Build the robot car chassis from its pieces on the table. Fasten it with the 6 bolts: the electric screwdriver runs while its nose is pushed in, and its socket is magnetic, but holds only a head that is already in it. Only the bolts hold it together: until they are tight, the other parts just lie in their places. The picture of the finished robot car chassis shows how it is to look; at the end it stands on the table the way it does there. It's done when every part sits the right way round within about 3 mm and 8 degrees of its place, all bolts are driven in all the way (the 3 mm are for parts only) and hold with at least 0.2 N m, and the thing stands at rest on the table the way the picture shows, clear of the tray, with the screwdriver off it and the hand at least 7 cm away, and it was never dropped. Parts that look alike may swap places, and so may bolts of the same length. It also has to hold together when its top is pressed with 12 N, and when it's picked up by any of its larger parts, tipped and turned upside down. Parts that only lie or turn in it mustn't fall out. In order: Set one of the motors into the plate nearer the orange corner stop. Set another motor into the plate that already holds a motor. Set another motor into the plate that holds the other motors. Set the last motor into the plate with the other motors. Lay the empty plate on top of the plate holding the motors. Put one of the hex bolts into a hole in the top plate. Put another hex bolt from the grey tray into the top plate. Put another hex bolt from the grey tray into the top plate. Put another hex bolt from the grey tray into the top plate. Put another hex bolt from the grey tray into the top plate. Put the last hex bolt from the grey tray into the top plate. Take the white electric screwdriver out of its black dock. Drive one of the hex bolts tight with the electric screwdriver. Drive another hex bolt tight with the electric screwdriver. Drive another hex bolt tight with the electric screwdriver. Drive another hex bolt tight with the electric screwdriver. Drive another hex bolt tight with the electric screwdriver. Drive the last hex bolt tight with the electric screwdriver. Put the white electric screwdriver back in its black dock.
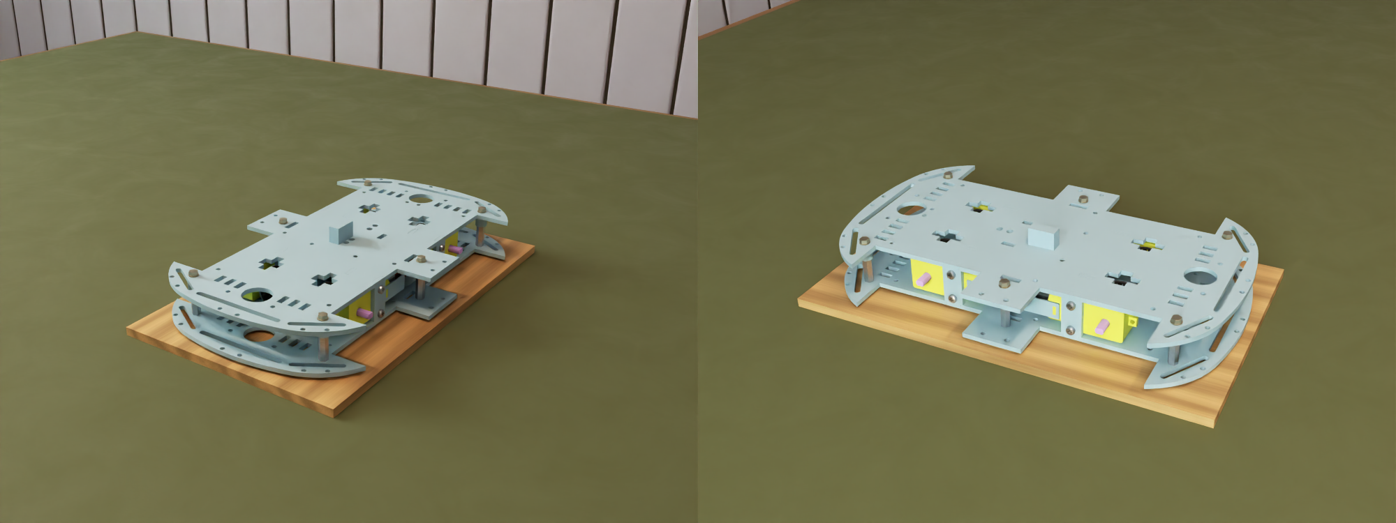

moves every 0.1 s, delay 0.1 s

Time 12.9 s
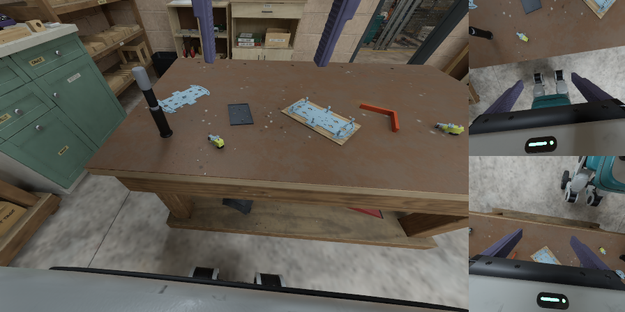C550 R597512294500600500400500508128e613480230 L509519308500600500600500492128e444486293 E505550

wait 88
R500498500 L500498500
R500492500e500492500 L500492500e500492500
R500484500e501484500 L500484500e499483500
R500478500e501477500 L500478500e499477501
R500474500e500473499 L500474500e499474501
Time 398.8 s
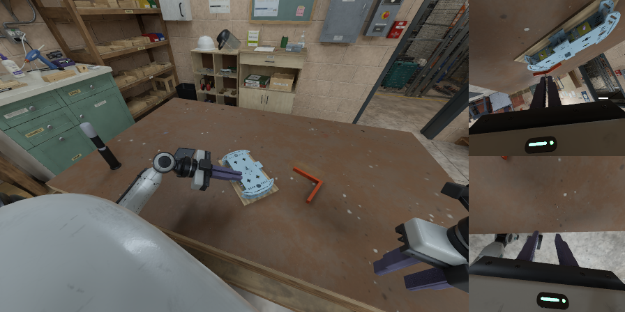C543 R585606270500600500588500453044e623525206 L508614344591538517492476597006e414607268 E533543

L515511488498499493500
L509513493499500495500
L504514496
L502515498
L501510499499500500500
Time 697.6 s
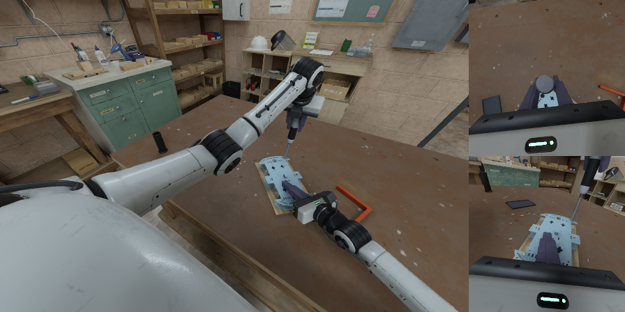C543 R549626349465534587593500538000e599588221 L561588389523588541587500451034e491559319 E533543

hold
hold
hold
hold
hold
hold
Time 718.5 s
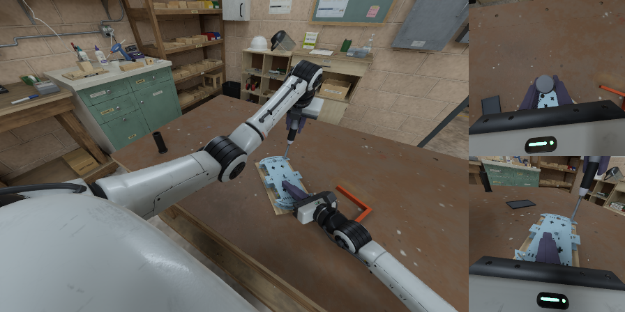C543 R549626348465534587593500538000e599588221 L560589389523588542587500452034e494560316 E533543

L506487480
L509494469
L510495461
L510495459
R501505499 L509498464
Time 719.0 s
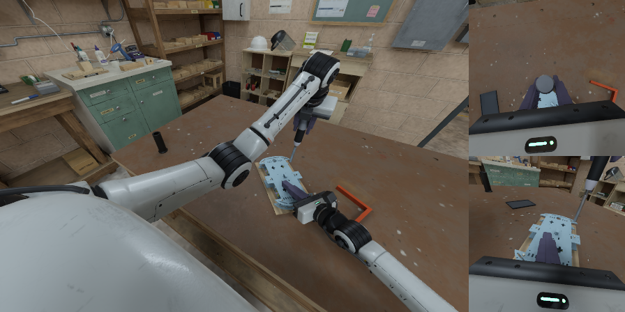C543 R549626348465534587593500538000e599588221 L564583374523588542587500451034e497566311 E533543

L507501473
L504506484
L502510493
L501508498
hold
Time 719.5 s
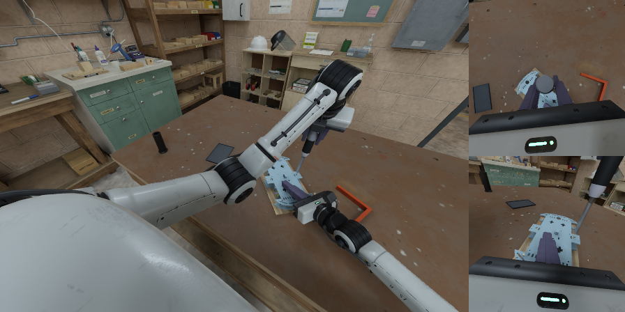C543 R549626348465535587593500538000e599588221 L567586364523588542587500452034e498570307 E533543

hold
hold
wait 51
L500501500
L501503501
L501504501
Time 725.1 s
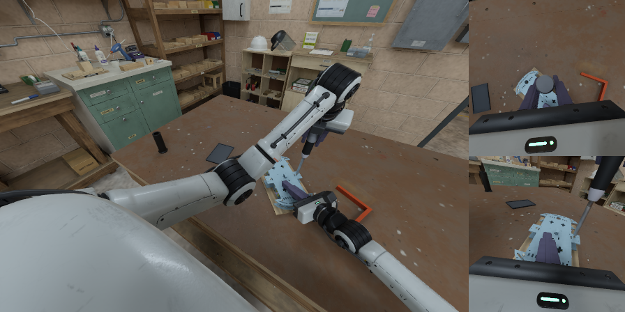C543 R549626348465535587593500538000e599588221 L567586364523588542587500451034e498571307 E533543

L500502501
L500500500
L501500500
hold
L501500501
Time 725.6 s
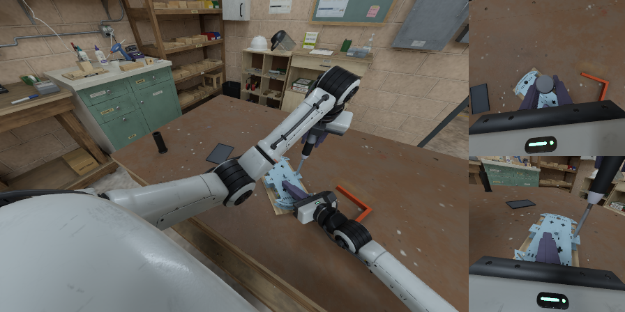C543 R549626348465535587593500538000e599588221 L568587364523588542587500451034e498571307 E533543

L500500501
L498500501
hold
L498500499
L498501498
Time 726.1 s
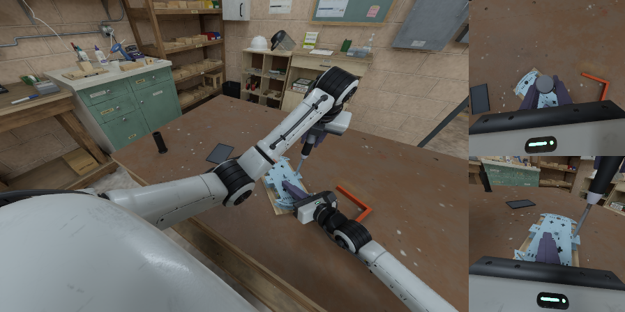C543 R549626348465535587593500538000e599588221 L567588365523588542587500451034e498571307 E533543

L500501498
L501501498
L503501498
L503501500
L502501502
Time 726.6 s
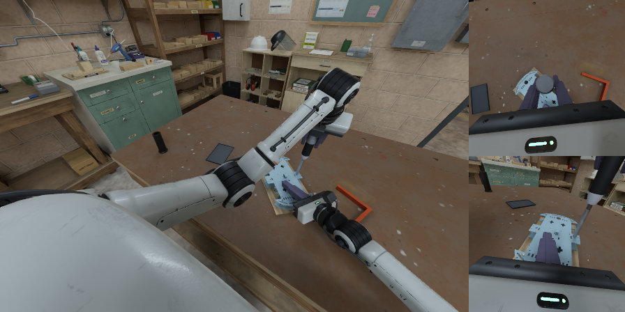C543 R549626348465535587593500538000e599588221 L568588364523588542587501452034e498571306 E533543

L501501503
L500501503
L498500502
L497500501
L497500500
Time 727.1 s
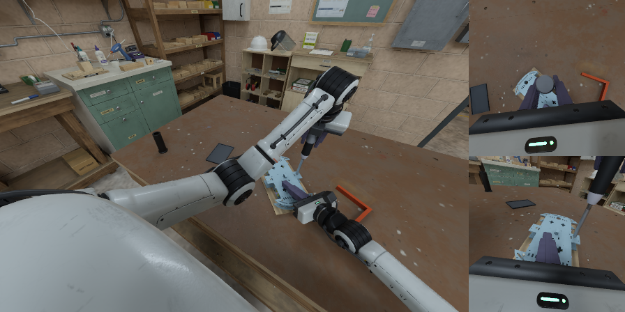C543 R549626348465535587593500538000e599588221 L567588365524588541587499451034e498571307 E533543

L500501499
L501500499
hold
hold
hold
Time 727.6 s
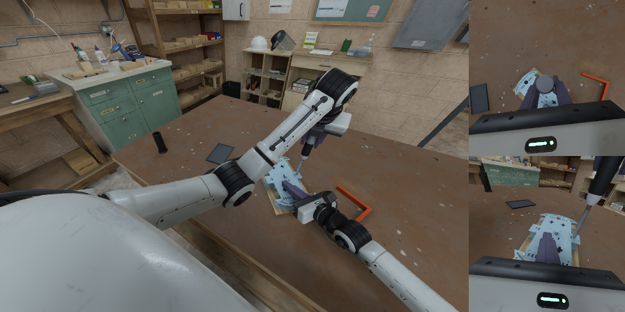C543 R549626348465535587593500538000e599588221 L567588364523588542587500452034e498572306 E533543

hold
L501499500e506500492
hold
hold
hold
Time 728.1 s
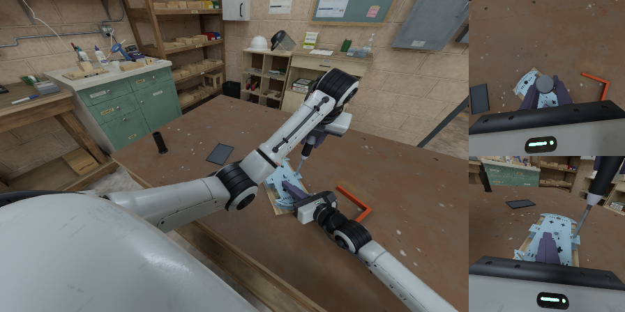C543 R549626348465535587593500538000e599588221 L568588364523588542587500451034e499572304 E533543

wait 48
L500501500
L500504500
L500505500
L500506500
L500506500
L500507500
hold
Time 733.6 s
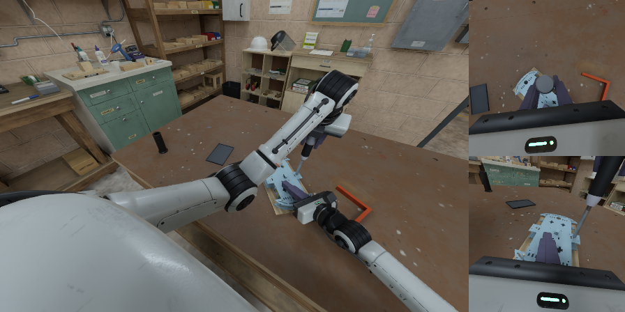C543 R549626349465535587593500538000e599588221 L568589365523588542587500451034e499573304 E533543

R501506499
L500507500
R501505499
L500507501
R501506499 L500507501
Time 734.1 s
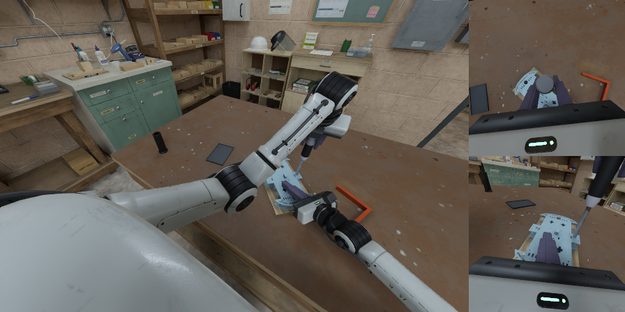C543 R549626348465535587593500538000e599588221 L568589364523588542587500451034e499573304 E533543

hold
L500507500
hold
L500508500
hold
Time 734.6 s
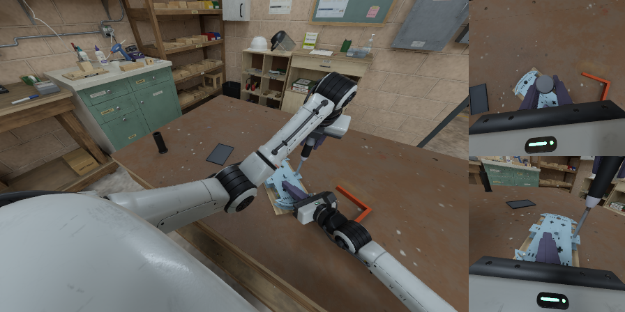C543 R549626348465534587593500538000e599588221 L568590365523588542587500451034e499573304 E533543

hold
hold
hold
L500507501
L500508501
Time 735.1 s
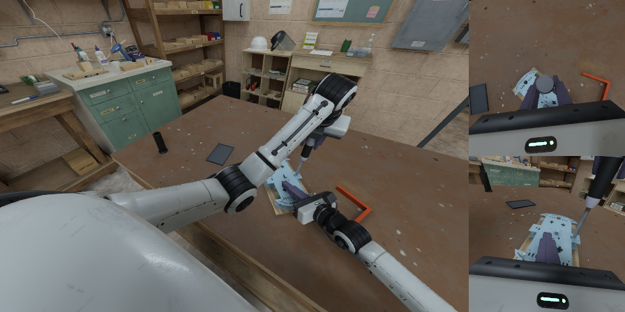C543 R549626348465534587593500538000e599588221 L568590364523588542587500451034e499573304 E533543

hold
hold
hold
L500508500
hold
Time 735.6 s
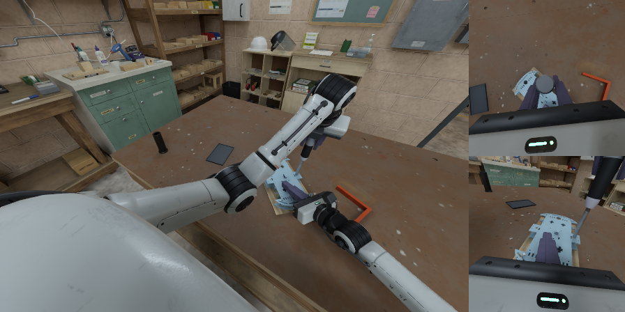C543 R549626348465534587593500538000e599588221 L568590365523588542587500451034e499573304 E533543

R501506500 L500508500
L500508501
L500509501
hold
hold
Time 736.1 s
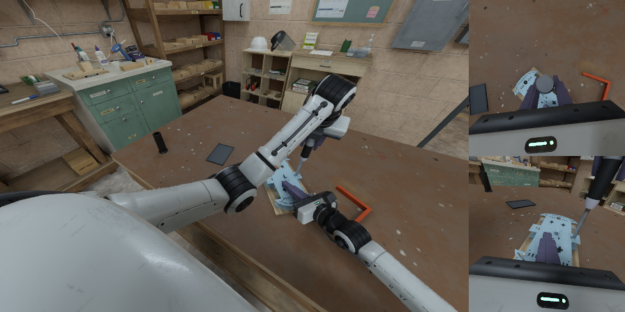C543 R549626349465534587593500538000e599588221 L568590365523588542587500451034e499573304 E533543

hold
hold
hold
hold
L500508500
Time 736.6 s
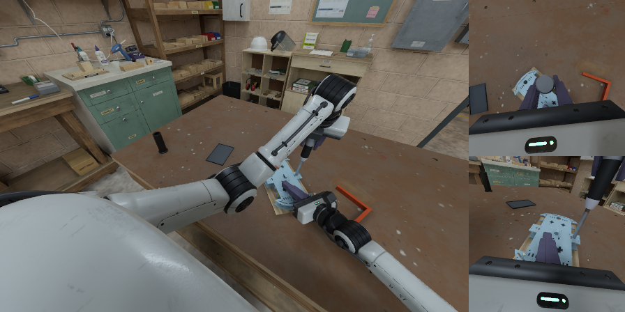C543 R549626349465534587593500538000e599588221 L568590365523588542588500452034e499573304 E533543

hold
hold
R501507499
hold
L500507500
hold
hold
L500508501
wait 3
Le504504491
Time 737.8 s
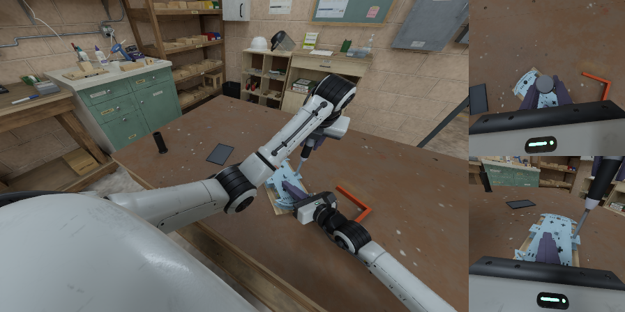C543 R549626349465534587593500538000e599589221 L568590365523588542587500451034e499574304 E533543

hold
hold
hold
hold
hold
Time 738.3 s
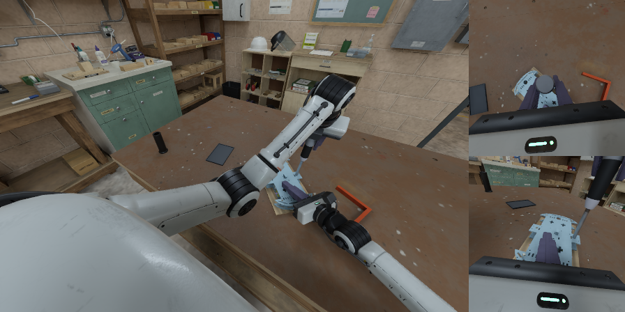C543 R549626349465534587593500538000e599589221 L568591365523588542587500451034e500574302 E533543

hold
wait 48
L500507500
L500501500e497499505
L500494500e495495510
L500489498e496492511
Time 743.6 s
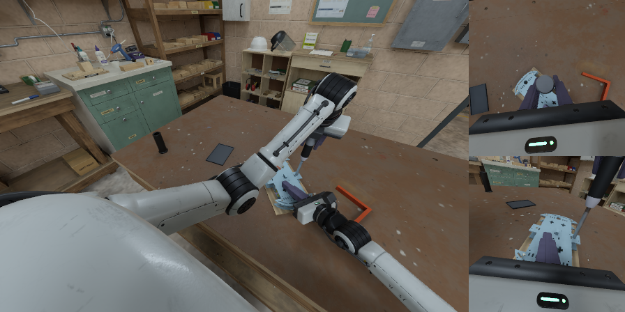C543 R549626348465534587593500538000e599588221 L567589364523588542587500452034e499573304 E533543

L500483494e498490510
L502485482
R501506499 L505492472e500501500
L507496462e496501503
L505496458499500500500e496500504
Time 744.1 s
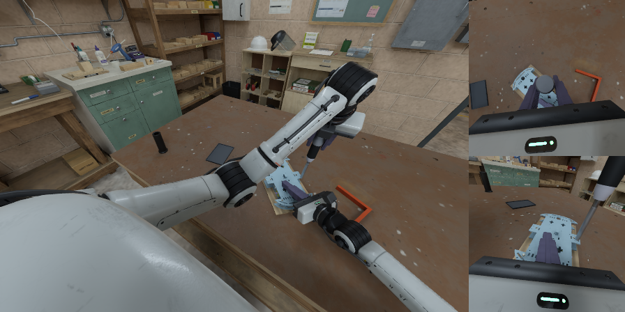C543 R549626348465534587593500538000e599588221 L569583352523588542587500452034e498571306 E533543

L504498462e498499502
L503501471499500501500e500499502
L502506483
L501510493
L500508498
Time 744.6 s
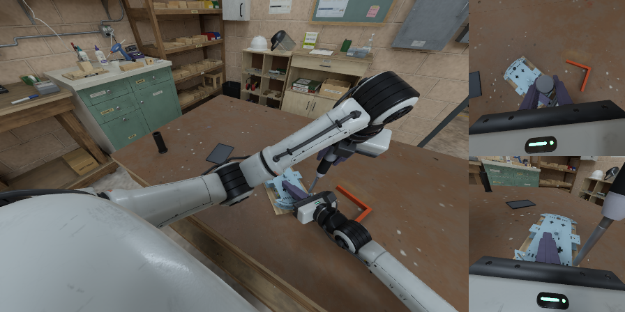C543 R549626349465534587593500538000e599588221 L571584339523588541587500451034e497572307 E533543

hold
L500500500
hold
hold
hold
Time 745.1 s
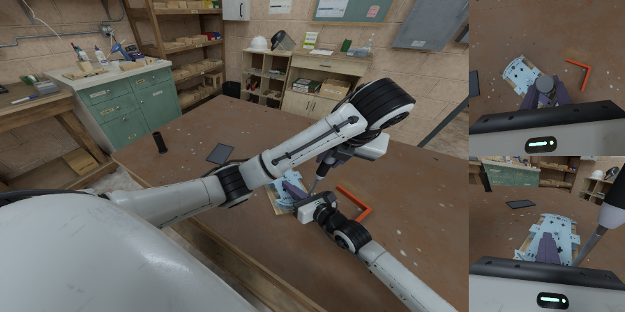C543 R549626348465534587593500538000e599588221 L571586339523588541587500451034e497573306 E533543

hold
hold
hold
hold
hold
